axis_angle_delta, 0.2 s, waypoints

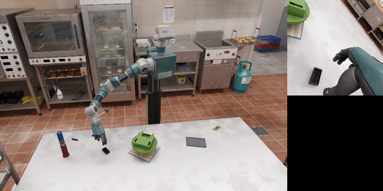R 393 -610 119, 0 -1 -100, 99 17 -1, 72, tips 15 3 125, 24 90 126, 6 90 125, -10 40 66, -21 39 59. Base. Camera 1469 -675 1069, -82 29 -50, 35 94 -2

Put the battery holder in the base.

position: -0.1 1.2 -3.5; rotation: 0.04 -0.05 1.00 8.0; gripper: 7.1; thumb: 0.0 0.0 0.0; index: 0.0 0.0 0.0; middle: 0.0 0.0 0.0; ring: 0.0 0.0 0.0; little: 0.0 0.0 0.0
base: 0.0 0.0 0.0
